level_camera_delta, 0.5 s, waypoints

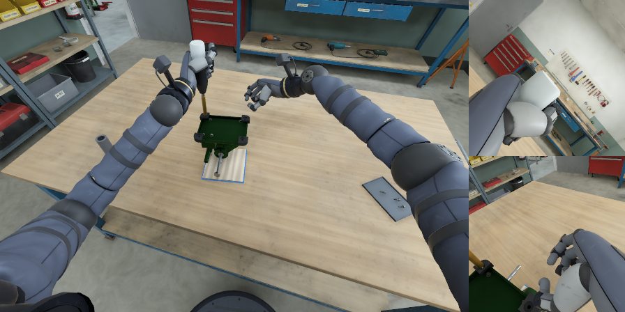R 40 412 567, -70 69 -16, -20 2 98, 11, tips 18 29 106, 17 66 108, 6 43 74, -10 40 66, -21 39 60. L -39 251 566, 87 -7 49, 50 16 -85, 0, tips 36 -63 103, 19 -34 73, 5 -33 73, -8 -28 70, -21 -28 68. Base. Head 7 50. Camera 637, 0 77 64, 100 0 0

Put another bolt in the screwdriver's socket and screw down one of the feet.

R572525462490540494501t500500500i500500500m500500500r500500500l500500500 L502505501500500500500t498489493i501490480m500489479r498487479l499487478 B500500500
